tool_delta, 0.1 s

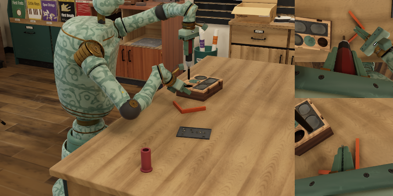R 179 757 1931, 68 64 36, 49 -3 -87, 2. L 189 567 1995, 0 100 0, -67 1 -75, 31. Base. Camera 855, -1 38 93, 100 3 0

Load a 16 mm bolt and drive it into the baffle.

R517461509499522502498 L500500499500500500487
